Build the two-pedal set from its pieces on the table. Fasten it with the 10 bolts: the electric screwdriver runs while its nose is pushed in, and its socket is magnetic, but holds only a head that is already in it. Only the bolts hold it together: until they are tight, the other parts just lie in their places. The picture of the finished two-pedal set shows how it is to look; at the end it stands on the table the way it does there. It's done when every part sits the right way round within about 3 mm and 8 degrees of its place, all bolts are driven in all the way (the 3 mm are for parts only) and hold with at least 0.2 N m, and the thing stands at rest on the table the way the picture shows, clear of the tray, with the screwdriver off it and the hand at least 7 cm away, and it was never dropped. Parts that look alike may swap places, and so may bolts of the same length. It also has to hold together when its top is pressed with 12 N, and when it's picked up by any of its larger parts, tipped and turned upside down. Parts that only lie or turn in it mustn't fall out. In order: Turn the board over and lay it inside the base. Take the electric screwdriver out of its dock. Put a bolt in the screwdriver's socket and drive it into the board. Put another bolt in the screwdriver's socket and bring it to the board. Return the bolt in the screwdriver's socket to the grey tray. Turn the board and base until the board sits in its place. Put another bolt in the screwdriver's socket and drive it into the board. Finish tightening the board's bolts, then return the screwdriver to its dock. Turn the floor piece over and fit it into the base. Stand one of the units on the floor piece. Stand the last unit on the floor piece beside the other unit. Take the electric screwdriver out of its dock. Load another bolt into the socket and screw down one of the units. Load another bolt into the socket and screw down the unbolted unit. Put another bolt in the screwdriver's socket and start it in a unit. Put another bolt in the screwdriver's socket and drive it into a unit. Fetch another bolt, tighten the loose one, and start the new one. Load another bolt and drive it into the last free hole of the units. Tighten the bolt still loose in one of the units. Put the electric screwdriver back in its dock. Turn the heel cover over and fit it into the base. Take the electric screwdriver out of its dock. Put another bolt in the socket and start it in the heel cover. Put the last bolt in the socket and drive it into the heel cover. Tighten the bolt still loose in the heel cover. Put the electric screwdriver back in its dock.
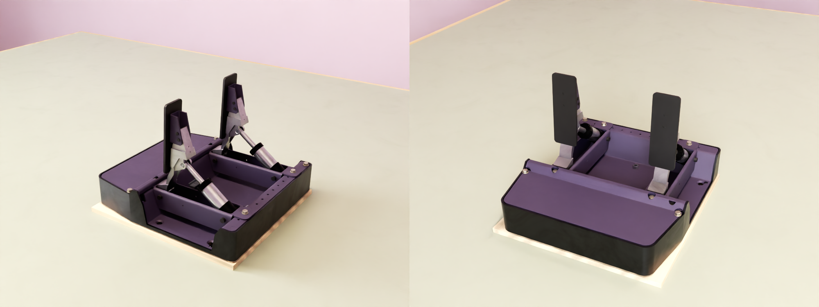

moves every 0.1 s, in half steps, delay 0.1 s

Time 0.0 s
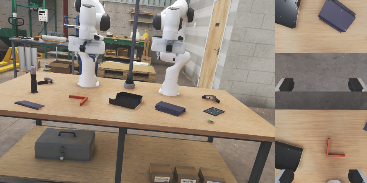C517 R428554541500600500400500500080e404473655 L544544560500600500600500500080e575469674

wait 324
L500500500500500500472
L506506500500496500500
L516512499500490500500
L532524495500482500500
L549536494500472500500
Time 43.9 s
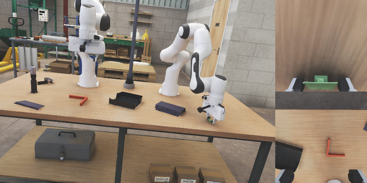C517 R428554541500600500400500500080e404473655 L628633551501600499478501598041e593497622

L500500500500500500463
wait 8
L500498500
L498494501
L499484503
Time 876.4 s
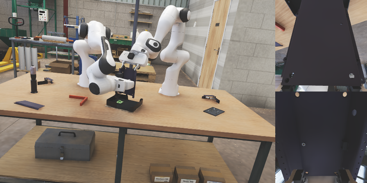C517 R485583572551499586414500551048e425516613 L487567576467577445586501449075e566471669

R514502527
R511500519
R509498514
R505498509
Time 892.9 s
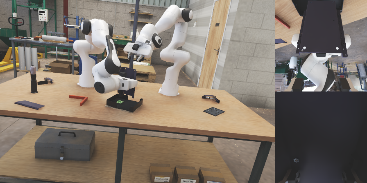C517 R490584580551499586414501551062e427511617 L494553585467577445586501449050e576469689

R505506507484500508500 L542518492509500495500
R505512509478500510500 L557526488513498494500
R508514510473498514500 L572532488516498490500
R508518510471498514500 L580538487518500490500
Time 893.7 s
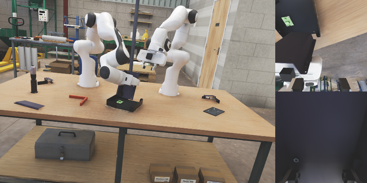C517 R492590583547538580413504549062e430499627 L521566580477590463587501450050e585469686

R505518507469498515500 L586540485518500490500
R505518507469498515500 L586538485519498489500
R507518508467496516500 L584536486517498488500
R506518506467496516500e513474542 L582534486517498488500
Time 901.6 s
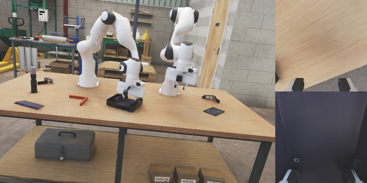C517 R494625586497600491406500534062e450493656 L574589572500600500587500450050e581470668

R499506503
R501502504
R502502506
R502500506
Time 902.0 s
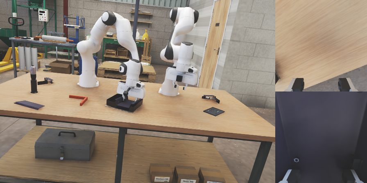C517 R495627586496599490406500534062e451494656 L574589572500600500587500450050e581470668

R500498506
hold
R501498502
hold
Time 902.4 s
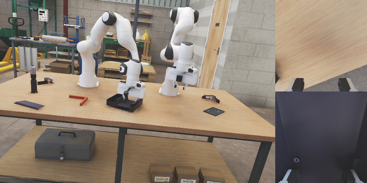C517 R495627587496599490406500534062e451494656 L574589572500600500587500450050e581470668

R500498500
hold
R501498502
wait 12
R501500502502500499500
hold
R501500502504500499500
R501502502506502498500
R501502502505502496500
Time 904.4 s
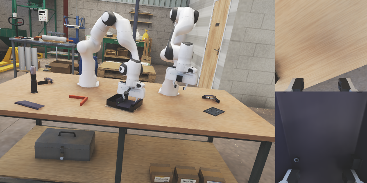C517 R495628587497600492406500534062e451494655 L574589572500600500587500450050e581470668

R498504501506502498500
R498504501506502498500
R498506501506502498500
R498508501506502498500
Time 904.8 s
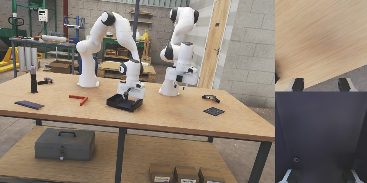C517 R495628587498600495406500534062e450494654 L574589572500600500587500450050e581470668

R498508501506502498500
R496510501
R500500500500500500500
R498500501502500499500
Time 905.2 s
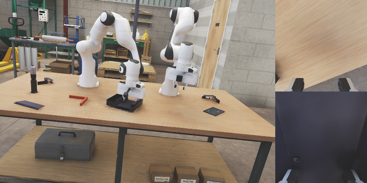C517 R495628587500600497406501534063e449493653 L574589572500600500587500450050e581470668

hold
hold
hold
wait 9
R496500499500502500500
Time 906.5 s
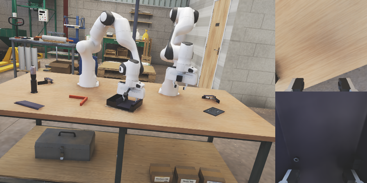C517 R495628587500600498406500534063e449493652 L574589572500600500587500450050e581470668

R496498499498502501500
R495496498494502502500
R495492498489502506500
R497490497487502506500
R499488496487502505500
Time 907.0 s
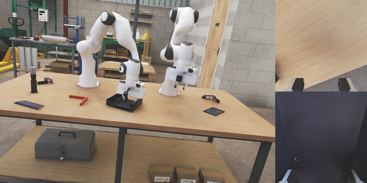C517 R494627587497600493406499534063e450493654 L574589572500600500587500450050e581470668

R501488496487500505500
R499488496487500505500
R499492498490500501500
hold
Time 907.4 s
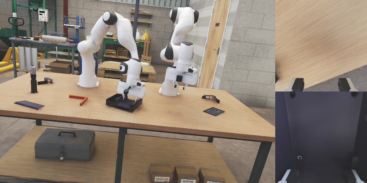C517 R494626587494599485406500535065e452493659 L574589572500600500587500450050e581470668

R500500500498500501500
R501500502
R499502504
R500502506
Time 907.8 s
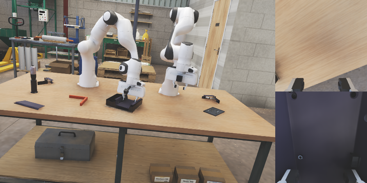C517 R494626587494598483406501535065e453493660 L574589572500600500587500450050e581470668

R501502508
R501500510
R503500508
hold
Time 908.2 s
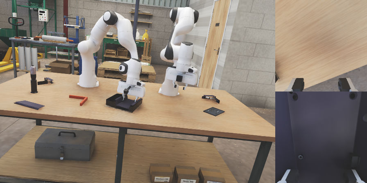C517 R494626587494598483406501535065e453493660 L574589572500600500587500450050e581470668

hold
hold
R501502504
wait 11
R501504504504500499500
R501504504506500498500
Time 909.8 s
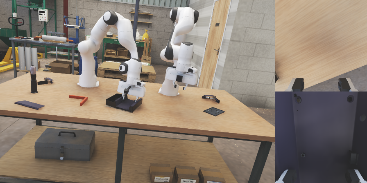C517 R495626588494598483406501535072e453493660 L574589572500600500587500450050e581470668

R501506504506498500500
R501508504506498500500
R501506504506500498500
R501506502506500498500
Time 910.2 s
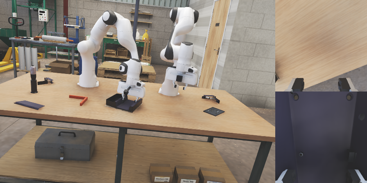C517 R495626588496599487406500535074e452493658 L574589572500600500587500450050e581470668

R501506502506500498500
R501508502506500498500
R501508502506500498500
R501510502506500500500
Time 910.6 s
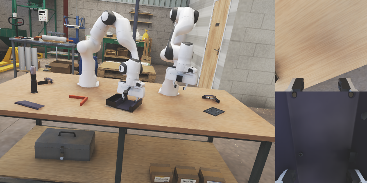C517 R495627588497600491406501535074e450493656 L574589572500600500587500450050e581470668

R500500500500500500500
R500500500500500500500
hold
hold
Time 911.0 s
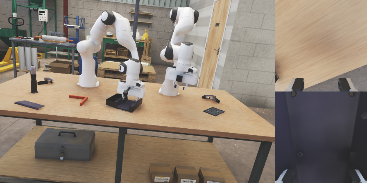C517 R495626588498600493406500535074e450493655 L574589572500600500587500450050e581470668

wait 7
R500500500
R500498500
R500496500495498504500
R501494497489498506500
R502494499489498504500
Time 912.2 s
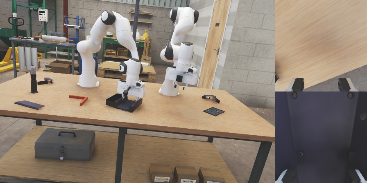C517 R495626588496599490406500534074e450492656 L574589572500600500587500450050e581470668

R501494497489500504500
R502498499492500503500
hold
R501504502498498501500
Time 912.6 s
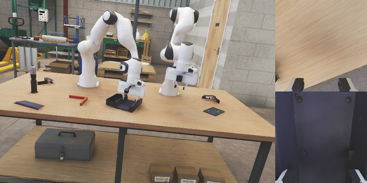C517 R495625588494599484406500535074e452493660 L574589572500600500587500450050e581470668

R501506502
R501506504
R502504506
R502504506501500502500
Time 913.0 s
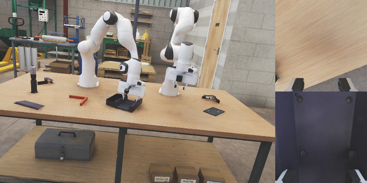C517 R495625588494598483406501534074e452493660 L574589572500600500587500450050e581470668

R504504505
R504502505
hold
hold
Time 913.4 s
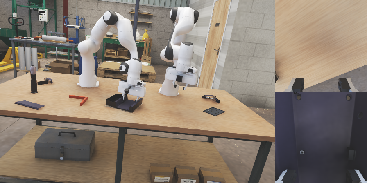C517 R495626588494598483406500534074e453493661 L574589572500600500587500450050e581470668

hold
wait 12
R503502501502500499500
R503502501504500499500
R503504501506500498500
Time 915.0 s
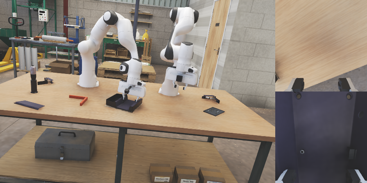C517 R495626589494598484406500535074e453493660 L574589572500600500587500450050e581470668

R503506501506498498500
R501506502506498498500
R501506504506500500500
R501508504506500500500
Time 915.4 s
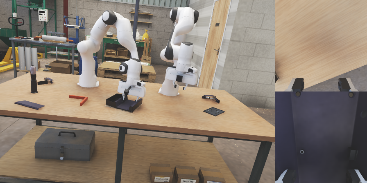C517 R495626589496599487406501534073e451493658 L574589572500600500587500450050e581470668

R501510504506500500500
R501510504506500500500
R500500500501500502500
R501498502
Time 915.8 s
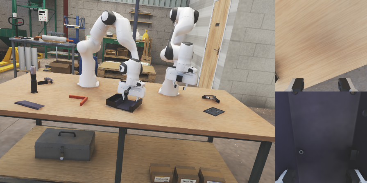C517 R495626589498600491406501535073e450493656 L574589572500600500587500450050e581470668

hold
hold
R502500499
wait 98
R500500500500500500474
R501500502
hold
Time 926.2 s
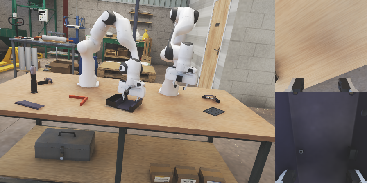C517 R495626589496599490406500535074e450492657 L574589572500600500587500450050e581470668

hold
hold
hold
hold
